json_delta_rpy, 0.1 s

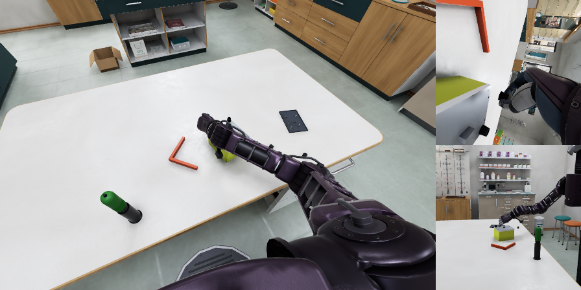R 594 -149 894, 61 -50 -61, 63 77 0, 5, tips 13 27 105, 13 53 105, 5 38 54, -9 35 48, -18 35 44. Base. Head -18 54. Camera 121 -25 1425, 56 -18 -81, -31 -95 0

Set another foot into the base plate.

{"arm": {"position": {"x": -0.2, "y": -0.3, "z": -1.8}, "grip": 0.00}}
